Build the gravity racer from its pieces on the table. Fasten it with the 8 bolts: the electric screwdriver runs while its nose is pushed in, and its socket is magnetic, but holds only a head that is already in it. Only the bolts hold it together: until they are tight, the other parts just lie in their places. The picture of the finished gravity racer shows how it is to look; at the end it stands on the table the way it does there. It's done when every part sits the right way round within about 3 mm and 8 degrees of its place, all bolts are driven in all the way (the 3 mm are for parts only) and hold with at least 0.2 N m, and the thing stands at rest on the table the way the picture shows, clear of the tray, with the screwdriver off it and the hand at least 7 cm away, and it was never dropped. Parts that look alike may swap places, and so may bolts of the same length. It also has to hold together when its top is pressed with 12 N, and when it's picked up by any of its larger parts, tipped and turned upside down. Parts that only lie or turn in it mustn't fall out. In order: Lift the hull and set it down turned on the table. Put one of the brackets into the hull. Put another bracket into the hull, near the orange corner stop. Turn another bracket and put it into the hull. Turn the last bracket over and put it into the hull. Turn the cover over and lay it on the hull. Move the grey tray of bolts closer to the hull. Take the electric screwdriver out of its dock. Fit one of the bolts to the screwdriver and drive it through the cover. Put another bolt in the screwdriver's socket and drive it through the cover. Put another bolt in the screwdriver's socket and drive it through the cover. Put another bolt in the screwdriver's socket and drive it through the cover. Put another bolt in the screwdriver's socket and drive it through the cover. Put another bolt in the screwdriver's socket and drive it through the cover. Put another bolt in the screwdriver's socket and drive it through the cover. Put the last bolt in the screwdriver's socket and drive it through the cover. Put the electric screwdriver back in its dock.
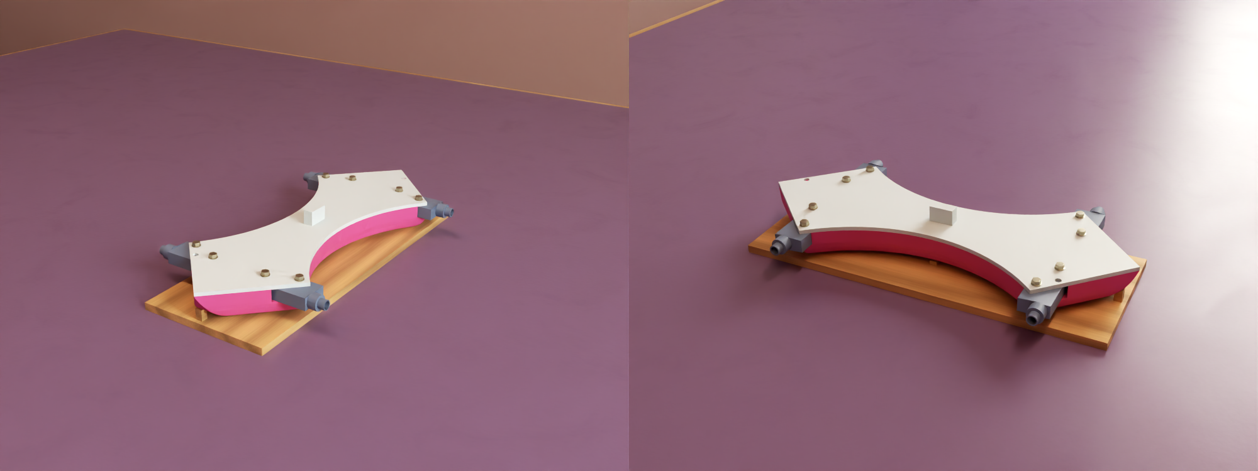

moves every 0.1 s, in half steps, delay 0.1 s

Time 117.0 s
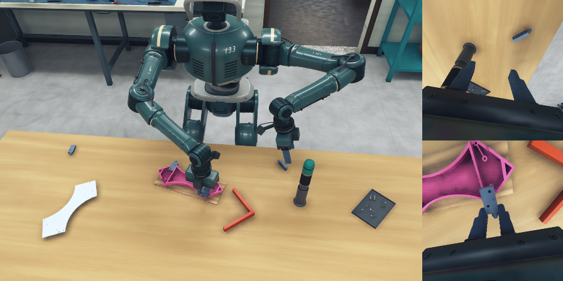C546 R481769439500600500592500461021e429692489 L562741461524597493530499595064e612677502

hold
hold
hold
hold
hold
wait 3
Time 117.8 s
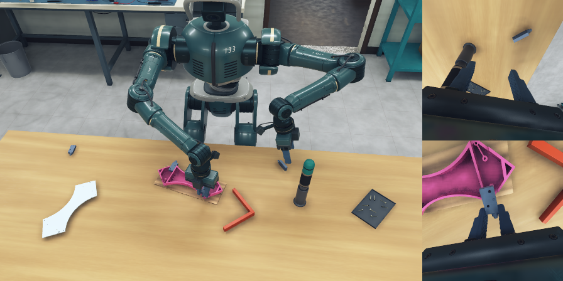C546 R480769439500600499592499461021e428692489 L562741461524597493530499595064e612677502

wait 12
R500504500
R501510497
R502518495500498500500
R502524495500496500500
R503524497
R502520499
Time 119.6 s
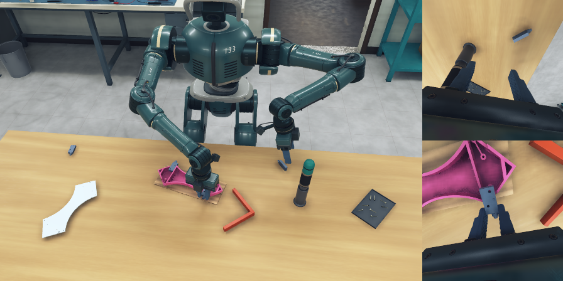C546 R481773438500600499593499463021e430695489 L562741461524597493530499595064e612677502

R500518500
R499514498
R499510498
R500506500
R501504502
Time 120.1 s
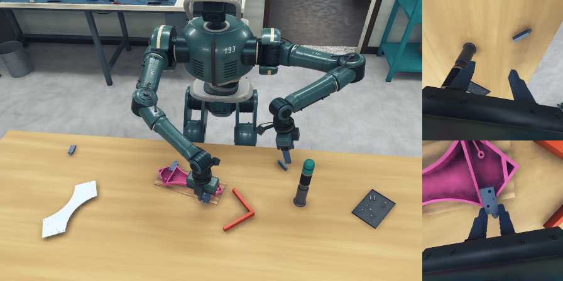C546 R481777438500600499593499463021e431697489 L562741461524597493530499595064e612677502

hold
R498502501
hold
hold
R500500500
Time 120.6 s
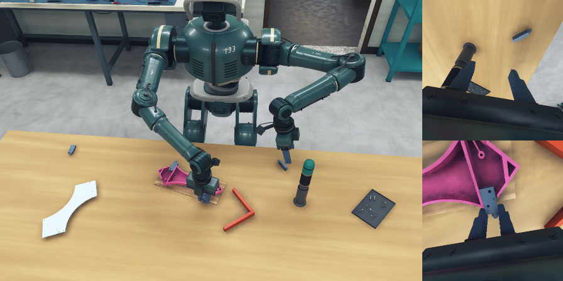C546 R481778438500600499593499463021e431698489 L562741461524597493530499595064e612677502

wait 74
L500500500500500500497
L500508504503506501507
R500500500502500499507 L501518508504516505505
L503534518508530508505
R500500500500500500515 L504552531514544512505
R500500500500500500508 L505564537515554515505
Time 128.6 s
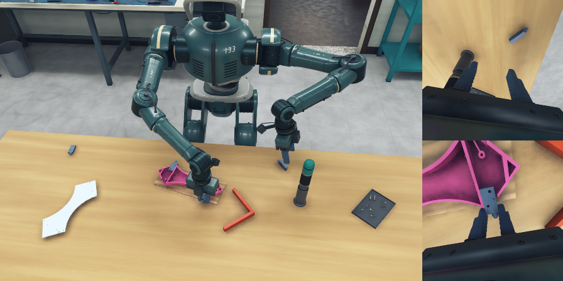C546 R481778438501600500593499463025e431698489 L562747464519598494546496589053e614679504

L506568539513558516505
R500498500 L505566537512558517505
R500494500 L506560534509554516505
R502482499 L506546525505542513505
R500468500498500501505 L505530517504528509505
